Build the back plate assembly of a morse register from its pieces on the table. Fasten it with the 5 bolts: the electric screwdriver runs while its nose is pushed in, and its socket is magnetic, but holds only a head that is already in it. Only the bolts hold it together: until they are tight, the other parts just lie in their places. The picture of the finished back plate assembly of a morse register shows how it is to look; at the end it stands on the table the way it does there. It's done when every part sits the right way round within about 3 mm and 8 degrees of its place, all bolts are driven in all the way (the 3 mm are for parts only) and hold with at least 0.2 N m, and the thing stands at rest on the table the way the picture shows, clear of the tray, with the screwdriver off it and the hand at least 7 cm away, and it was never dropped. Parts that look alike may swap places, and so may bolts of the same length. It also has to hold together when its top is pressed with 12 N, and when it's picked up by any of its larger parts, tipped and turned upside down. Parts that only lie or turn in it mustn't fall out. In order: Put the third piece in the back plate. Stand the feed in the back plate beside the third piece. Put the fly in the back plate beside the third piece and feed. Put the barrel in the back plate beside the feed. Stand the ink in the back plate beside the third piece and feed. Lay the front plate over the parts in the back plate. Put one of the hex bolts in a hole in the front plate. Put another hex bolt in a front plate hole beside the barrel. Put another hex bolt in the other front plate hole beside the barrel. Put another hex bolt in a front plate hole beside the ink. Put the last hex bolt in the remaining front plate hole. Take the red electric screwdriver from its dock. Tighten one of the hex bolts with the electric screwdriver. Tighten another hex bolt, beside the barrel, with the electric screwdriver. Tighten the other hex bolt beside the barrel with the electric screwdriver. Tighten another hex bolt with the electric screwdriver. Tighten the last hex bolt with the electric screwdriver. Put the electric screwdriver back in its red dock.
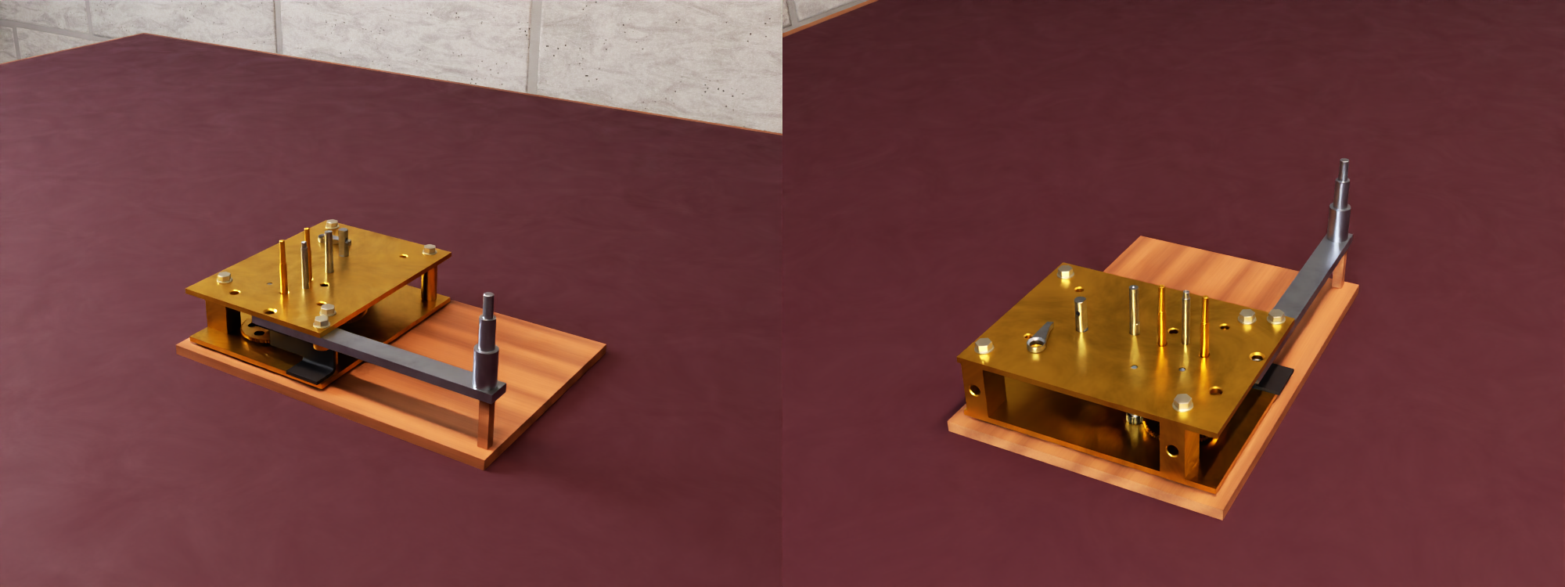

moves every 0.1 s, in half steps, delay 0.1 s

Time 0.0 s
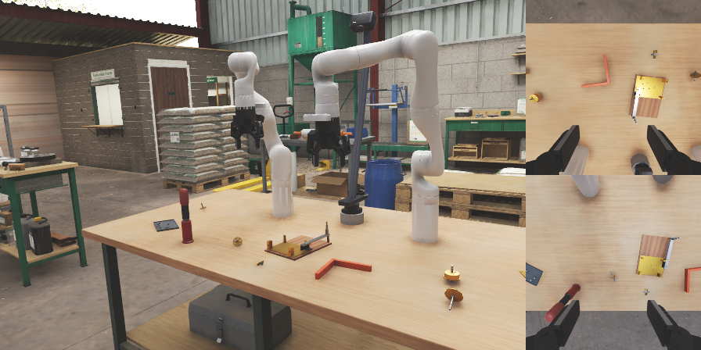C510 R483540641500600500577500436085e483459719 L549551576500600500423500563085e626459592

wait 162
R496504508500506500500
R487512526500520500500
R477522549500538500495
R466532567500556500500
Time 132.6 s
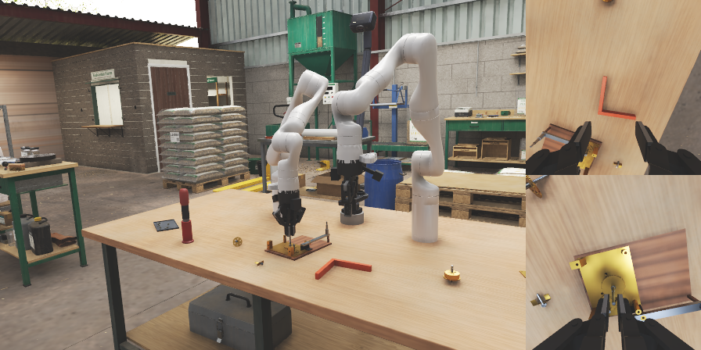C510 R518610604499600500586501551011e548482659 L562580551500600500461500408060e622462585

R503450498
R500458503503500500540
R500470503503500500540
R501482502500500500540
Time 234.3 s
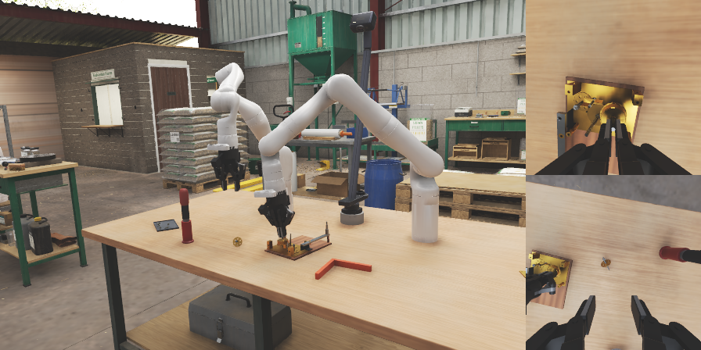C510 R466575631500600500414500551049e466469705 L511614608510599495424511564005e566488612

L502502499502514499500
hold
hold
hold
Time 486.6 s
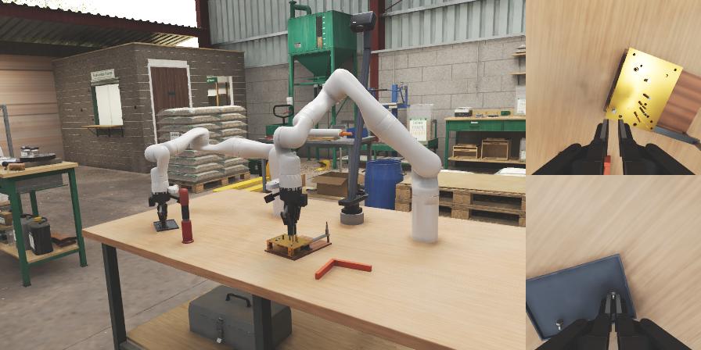C510 R384626690500600500509500400003e419539759 L519606588500600501544499590013e569486633

R502440496500502500500e506470495 L466458522526500510500
R510424490499504496500 L440456540545502518504
R520414480501510492500 L429456548557502524500
R531408475502516486500e503450465 L426456555564502526500
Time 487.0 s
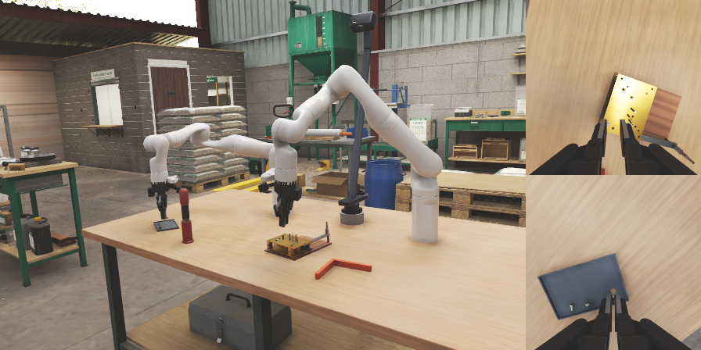C510 R386610688503600500505500400003e421530757 L509596595489595528546480586017e571483619

R542406467502518483500 L426458551564502526500
R546406468502520483500 L427458550564502526503e474546399
R554410462502520483500 L437462542556500522500
R563416463502520480500 L450472534542500518500
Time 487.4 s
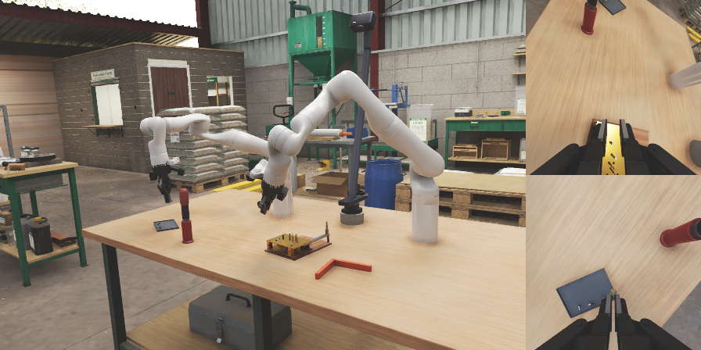C510 R396591681514599500491501400003e423519750 L494587605475573564553455572017e566491600

R573424453504520479500 L470484521524500511500
R576436445505522481500e512454447
R581454438507522479500 L499500498
R585470440507522479500
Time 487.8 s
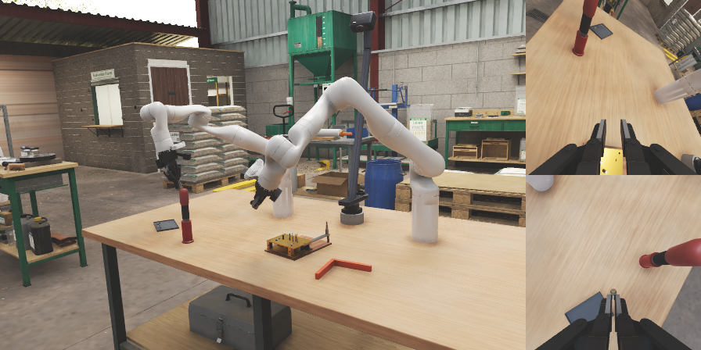C510 R411577670527596500476506403003e425509740 L491585608472565571555450567020e565494595

R590486439507520479500
R591494441506518482500
R593502440506516482500
R588502441506518482500
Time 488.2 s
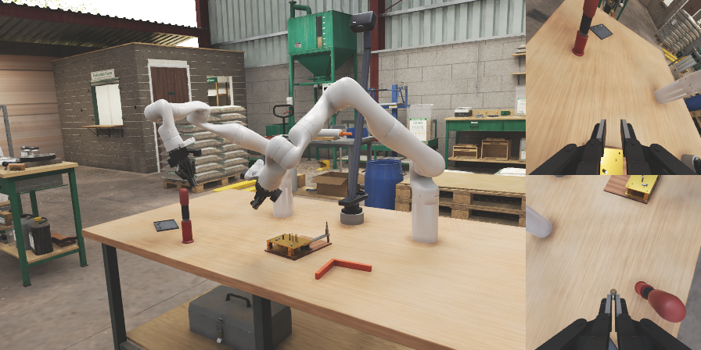C510 R428575659538593500466514407003e425507733 L491585608472564571555450567020e565494595

R587502442506518482500e495504461
R585500443508518484500
R587500439506518482500
R587502436506518482500e497508457
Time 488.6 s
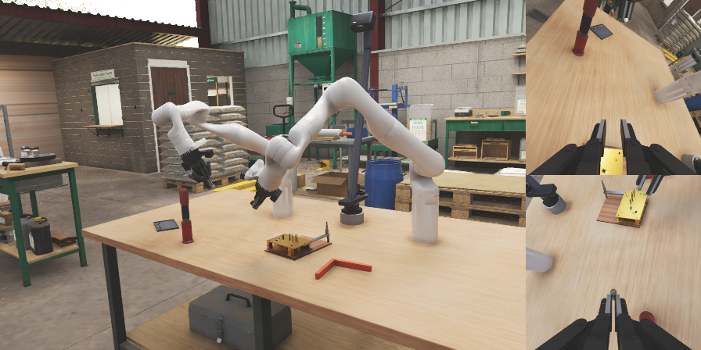C510 R448575645549587500456525414003e425507722 L491585608472564571555450567020e565494595

R586508435506518482500
R588514434506518482500
R586526438508518481500e491526453
R585540440511518481500
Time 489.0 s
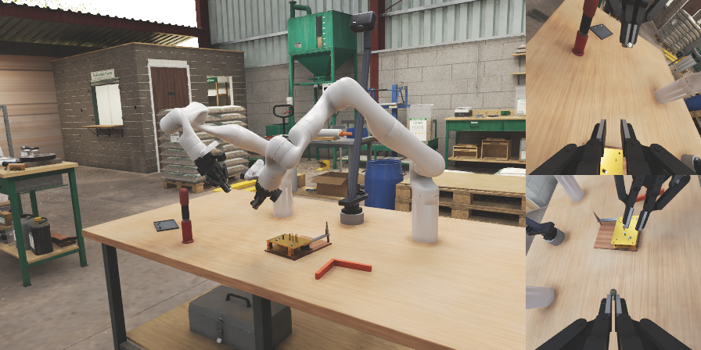C510 R467578632560580498449536422003e424510712 L491585608472564571555450567020e565494595

R578556444511518481500
R569562446509516483500
R551560458507514487500
R541544468505510491500e489542473 L498500501
